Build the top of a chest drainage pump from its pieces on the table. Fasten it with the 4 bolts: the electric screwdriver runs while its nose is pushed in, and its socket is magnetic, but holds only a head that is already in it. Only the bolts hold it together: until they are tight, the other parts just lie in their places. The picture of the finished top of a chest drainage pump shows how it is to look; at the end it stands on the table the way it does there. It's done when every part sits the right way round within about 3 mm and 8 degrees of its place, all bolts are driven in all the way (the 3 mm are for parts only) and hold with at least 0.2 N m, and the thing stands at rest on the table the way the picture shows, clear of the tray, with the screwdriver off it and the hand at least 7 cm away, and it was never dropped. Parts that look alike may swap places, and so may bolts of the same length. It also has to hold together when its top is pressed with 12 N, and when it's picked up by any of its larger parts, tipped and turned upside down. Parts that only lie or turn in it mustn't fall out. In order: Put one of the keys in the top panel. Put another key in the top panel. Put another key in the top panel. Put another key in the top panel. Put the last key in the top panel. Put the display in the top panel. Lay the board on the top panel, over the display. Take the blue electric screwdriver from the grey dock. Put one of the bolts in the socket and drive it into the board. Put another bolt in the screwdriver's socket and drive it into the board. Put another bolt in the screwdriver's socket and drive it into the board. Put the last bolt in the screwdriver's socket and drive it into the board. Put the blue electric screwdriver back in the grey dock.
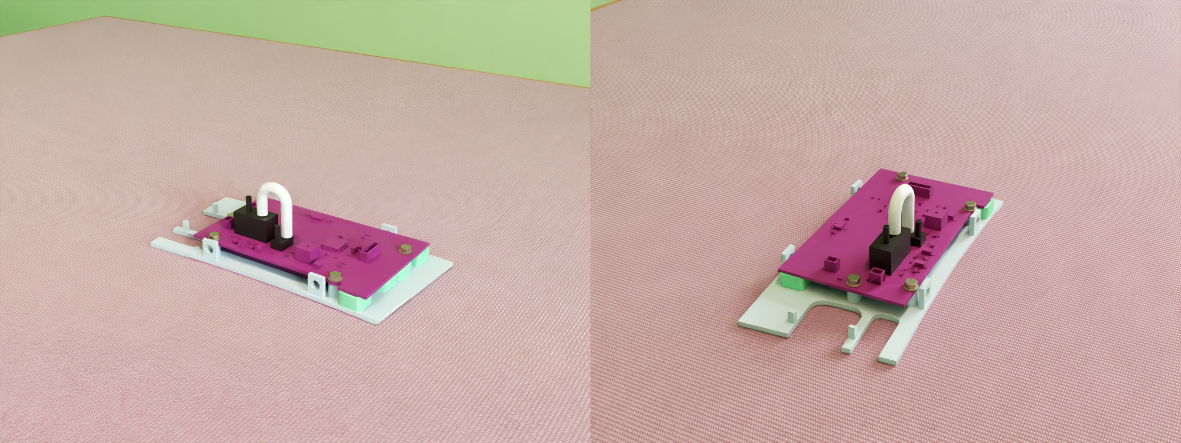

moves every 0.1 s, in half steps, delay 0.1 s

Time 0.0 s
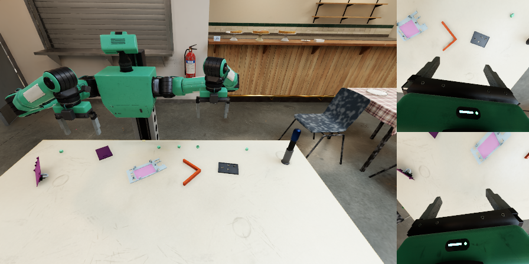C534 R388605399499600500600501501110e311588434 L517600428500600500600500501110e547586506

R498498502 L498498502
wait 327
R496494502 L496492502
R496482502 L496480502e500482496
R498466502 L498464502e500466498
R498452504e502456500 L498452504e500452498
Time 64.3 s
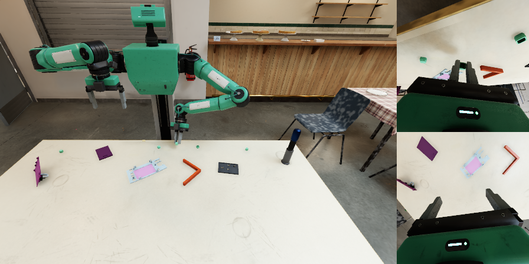C534 R409588423499600500600501501110e327551468 L470678478489582444590485460016e560602491

R426568502 L487496473495524470500e452478451
R422566503 L487496473497522470500
R420566503 L487496473496522468500
R421568499e445532532 L489496475496524468500
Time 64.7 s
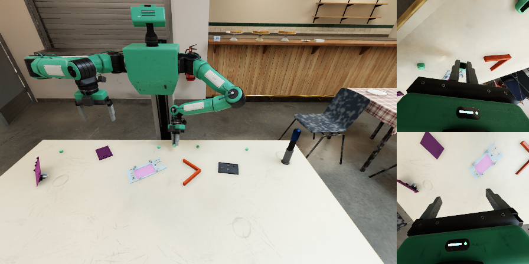C534 R392604423500600500600500501110e314560473 L467677471497581442575463445016e551598481

R430564500 L489496475497524470500
R437558499 L489496475499524470500
R452544501 L489496475499522470500
R466528500 L487496473499522470500e448472466
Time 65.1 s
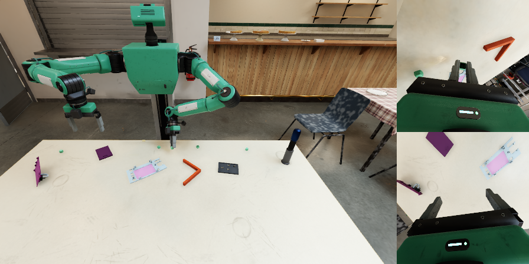C534 R377618422500600500600500501110e303566480 L464677466505580440553447434016e541594473

R480516500 L485498474501522470500
R490506501 L487498475501522470500e462494480
L487496475501522470500e472504487
L487496475501522470500
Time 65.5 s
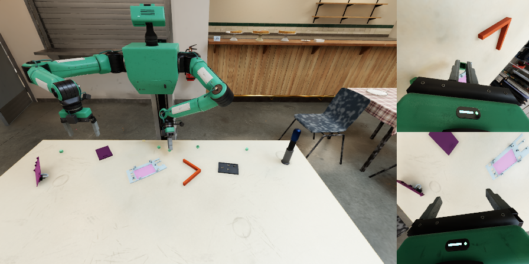C534 R371623422500600500600500501110e300569482 L461676460513578438529438427016e531590467

L487494473503522470500
L489496475503522470500
L489498475505522469500
L489498475504522467500
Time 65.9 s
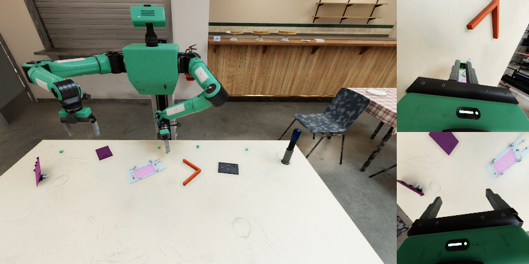C534 R371622422499600500600501501110e300569482 L458676454520575437503435424016e523587464

L489496471504522467500
L491496473505522469500e469494491
L491496475505520469500e477502495
L489498477507520469500
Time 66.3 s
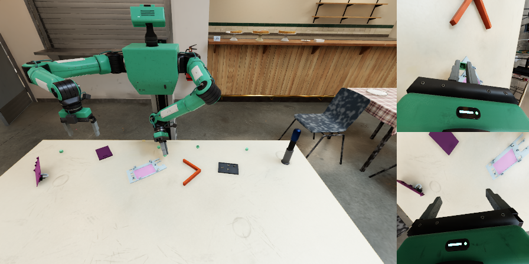C534 R371623422499600500600501501110e300569482 L456676448527572436476441423016e514583461

L487496475507520469500
L487496475507520469500
L487494475507520469500
L487494477509520469500
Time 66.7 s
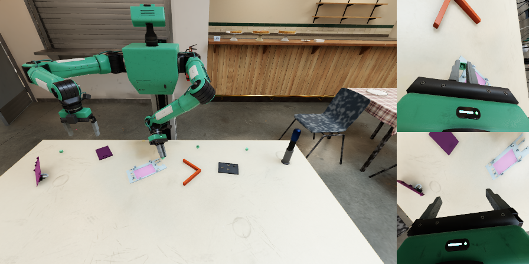C534 R371622422499600500600501501110e300569482 L453675443533568435453452426016e506581459

L487494477509518469500
L487494475509518469500e470502497
L487494475510518467500e476512499
Re504496498 L489496477510518467500
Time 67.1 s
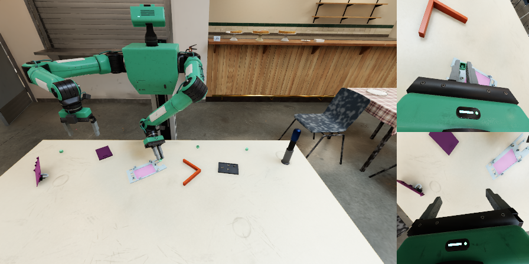C534 R371622422499600500600501501110e300569482 L450674437540564434434470431016e497579458

L491498477509518469500
L492504479509514473500
L492512481508512479500e482520502
L494520487506508485500e494536503
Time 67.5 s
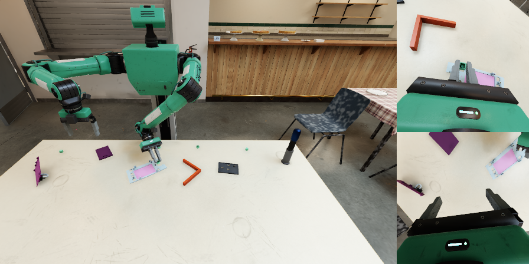C534 R371622422499600500600501501110e300568482 L448675432546559433422491439016e490579458

L497524494503506490500
L498520500
L498512500
hold
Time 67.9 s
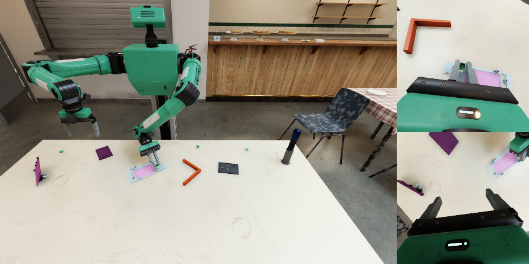C534 R371622422499600500600501501110e300568482 L447679430548557433418500442016e488585458

L502500502
hold
hold
L502498502502500500500
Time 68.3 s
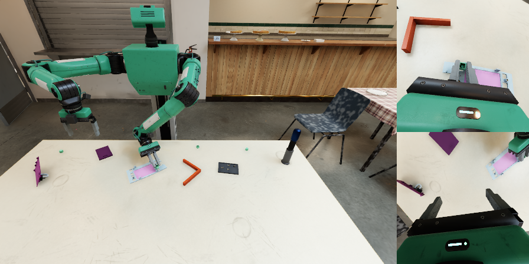C534 R371622422499600500600501501110e300568482 L447680430548557433418500442016e488585458

hold
hold
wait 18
L502500502498500502500
L502502502499500506500e516510500
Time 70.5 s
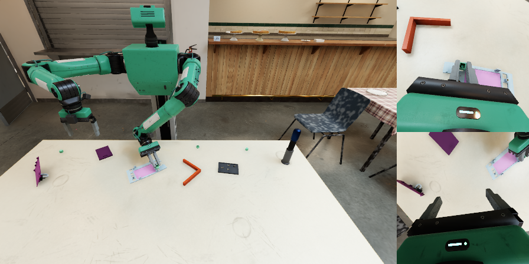C534 R371622422499600500600501501110e300568482 L447680430548558433418500442016e488585458

L504504502501500510500e532518502
L504506502502500516500e547524505
L506508501502500520500
L504508502502500522500
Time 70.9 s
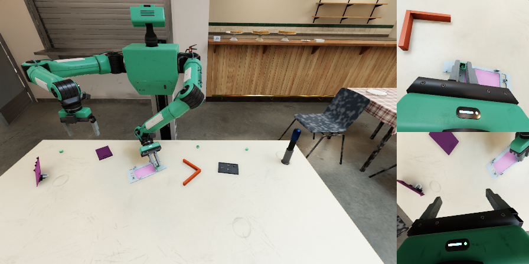C534 R371622422500600500600500501110e300567482 L447681430543562434419494442016e494588459

L500506500502500518500
L500504500501500512500
L502504502
L506502503
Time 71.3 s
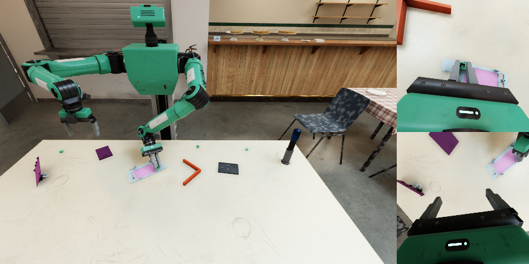C534 R371623422499600500600501501110e300568482 L447683430536567435420486442016e501589459

L506500503
L506498501500500498500
L504498500499500492500
L502500500496500482500
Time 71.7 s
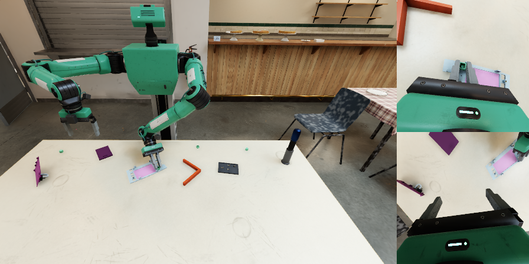C534 R371622422499600500600501501110e300568482 L448683430536567435420487442016e501589459

L498500502495500476500
L498500502496500478500
L498500502498500482500
L498500504
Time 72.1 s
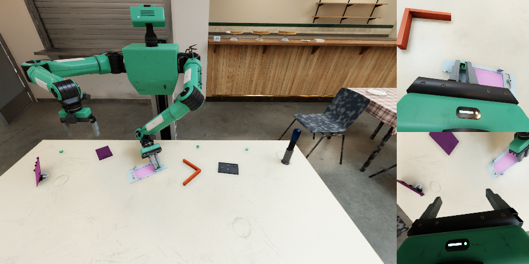C534 R371623422500600500600500501110e300568482 L448684430545559433419497442016e494591459

L498500504500500496500
hold
hold
hold
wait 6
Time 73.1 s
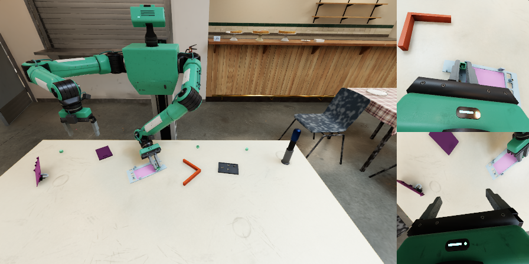C534 R371622422499600500600501501110e300568482 L447684430548557433419500442016e491592459

hold
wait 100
L502498502500500500515
L502498502500500500504
L500496502
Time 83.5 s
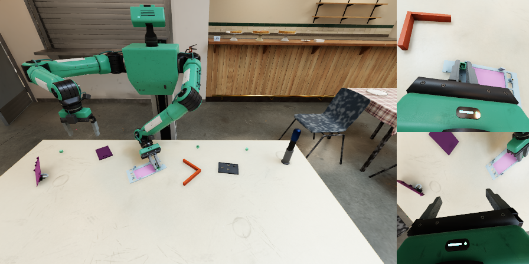C534 R371622422499600500600501501110e300568482 L447684430547557433418500442019e491592459

L500494502
L500490504
L502480504
L502466504
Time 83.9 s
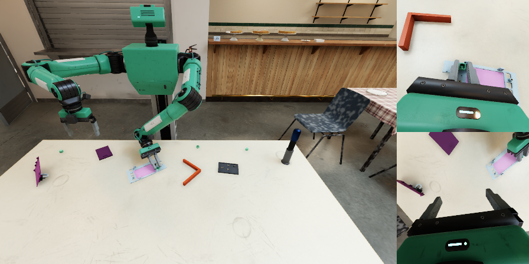C534 R371622422499600500600501501110e300568482 L447683430547557433418500442020e492591459

L504448502
L505436506e513454494
L504436518502496504500
L498448532505494508506
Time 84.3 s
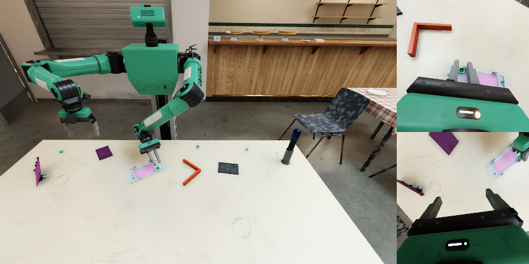C534 R371622422500600500600500501110e300567482 L447674431547557433418500442020e494584458

L496468555509492511500
L492490575513490513507
L492508591518486516500
L491520600518486518500e508534503
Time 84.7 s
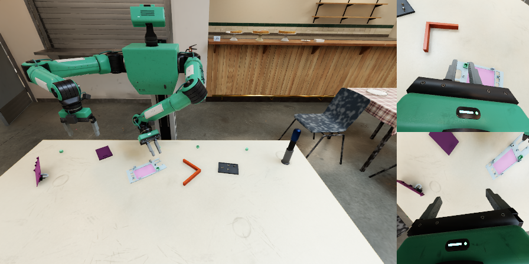C534 R371622422500600500600500501110e300567482 L446666441546565440422498438028e498581458

L492524604518484516500
L491522602520484516500
L489522598520484516500
L488526590518486514500
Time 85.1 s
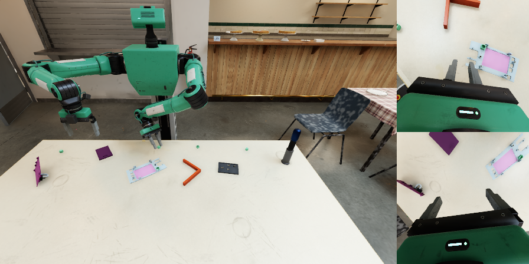C534 R371622422500600500600500501110e300568482 L444671462543578454429498429028e500589459

L490528570513488511500
L493526545509492507500
L497520525504494504500
L499512512502498502500
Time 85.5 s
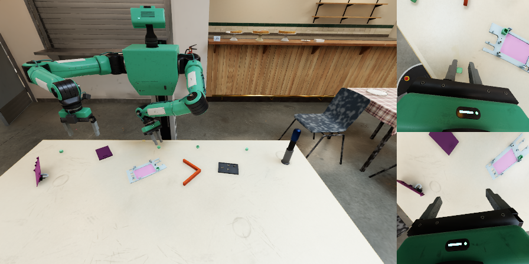C534 R371622422499600500600501501110e300568482 L442677476540585466436500424028e500599461

hold
hold
hold
hold
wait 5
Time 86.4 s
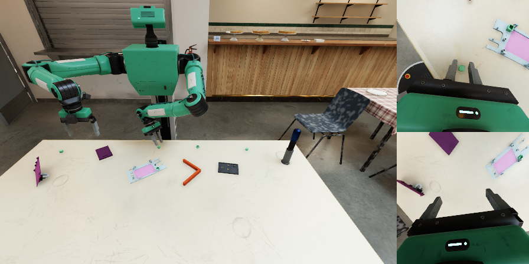C534 R371622422499600500600501501110e300568482 L441678478540586467436500423028e500600461

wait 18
L502502502
L498506502
L496514504500502500500
L496520504500504500500
L498524502
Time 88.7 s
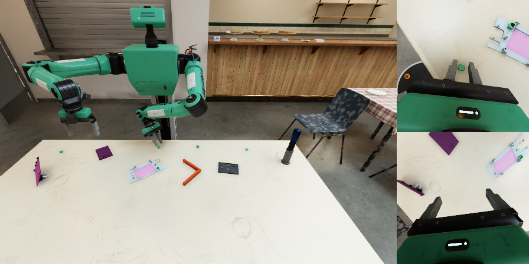C534 R371622422499600500600501501110e300568482 L441680478540586467436500424028e499601461

L500522502500502500500
L500516502
L500510502
L502506502
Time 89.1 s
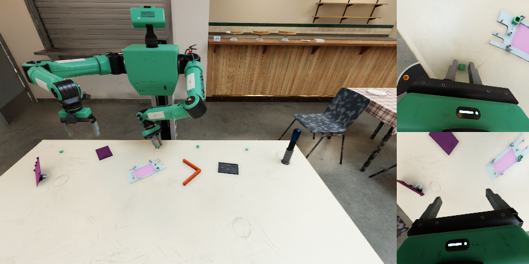C534 R371622422499600500600501501110e300568482 L440685478539586466435500424028e498604462

hold
hold
L500498502500500500472
hold
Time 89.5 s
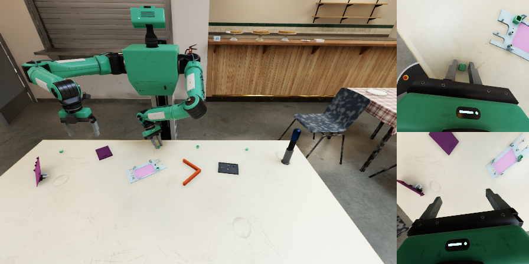C534 R371622422499600500600501501110e300568482 L441685478539586466435500424028e498604462

hold
L502500502
hold
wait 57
L502494502
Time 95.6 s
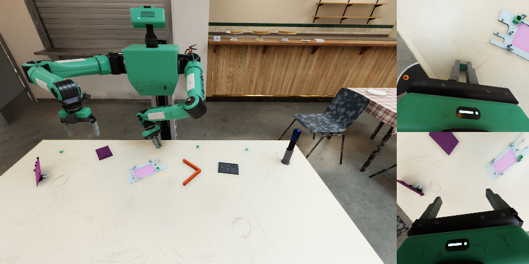C534 R371622422499600500600501501110e300568482 L441685478539586466435500424016e498604462

L500482502
L500468500502500504500
L500460498505502508500e521468494
L503458494509502511500
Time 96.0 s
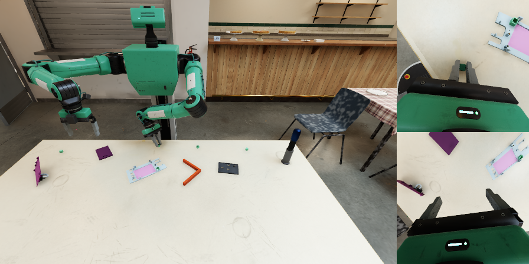C534 R371622422500600500600500501110e300568482 L440681478538587467434500425016e499603462

L505460489514504517500
L504464485519506524500
L504470485523506528500
L504474483523506528500
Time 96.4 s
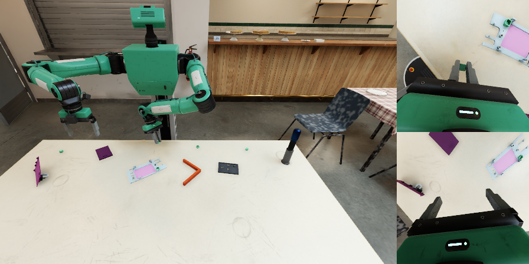C534 R371623422500600500600500501110e300568482 L441673475525594476432500427016e510595462

L502476482523506530500
L502478484521508530500
L502476484521508530500
L502476484521508530500
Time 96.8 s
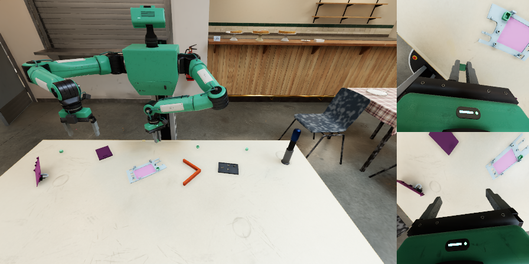C534 R371622422499600500600501501110e300568482 L441668471504600492428497430016e527593466

L504476483522506532500
L506476485522506532500
L504474485519506530500
L502472484520508532500
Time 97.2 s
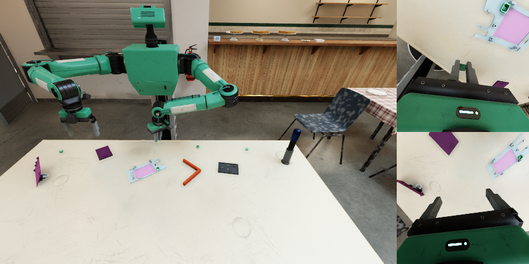C534 R371622422499600500600501501110e300568482 L442664468482598508426492433016e541593472

L502472484520508532500
L504474483520506532500
R502496502 L504472481520506532500e529514527
R509494505498500496493 L504470483520506532500
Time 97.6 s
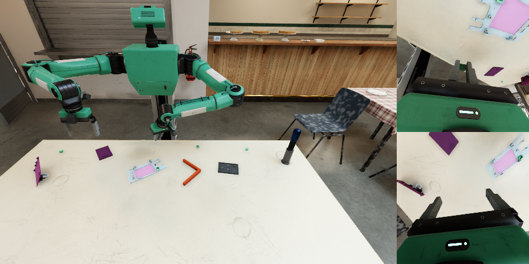C534 R371622422499600500600501501110e300568482 L442659464464591521425485435016e550595479

R522494514497500492500 L504468483518506532500
R537494524496502486460 L506468485518506532500
R556494536494502479464 L508466483518506532500
R571498544493502471460 L508466481520506534500
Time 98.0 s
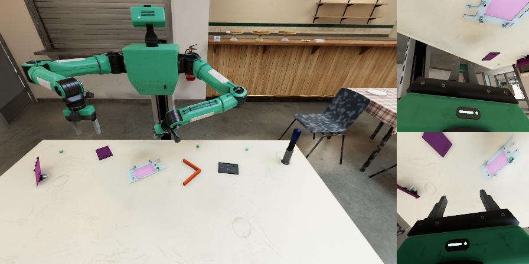C534 R377621425507600498600493500071e299568483 L443651460444574536427476436016e555599484

R582502551492502467465 L504468481518504534500
R589502554492502465482 L504468479518504534500
R591502556490502465500 L506468481518504534500e492530505
R593500554490504463500e496528504 L506468481518504534500
